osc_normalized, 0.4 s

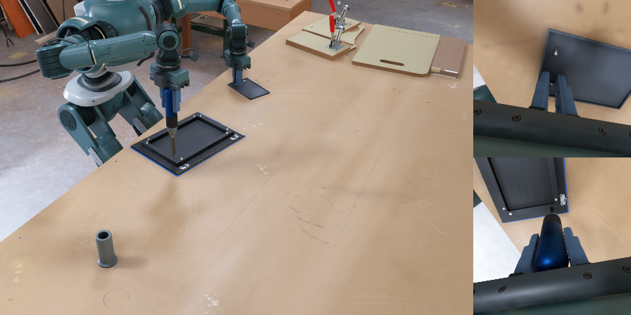R 437 -289 216, 0 -1 -100, 99 -17 0, 35. L 345 286 16, 0 0 -100, 91 -42 0, 11. Base. Camera 1247 -1395 991, -39 72 -58, 88 48 2

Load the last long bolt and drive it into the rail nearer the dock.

[0.000, 0.000, 0.000, 0.000, 0.000, 0.000, 1.00, -0.031, -0.054, -0.001, 0.000, 0.000, 0.000, 0.81, 0.000, 0.000, 0.000]
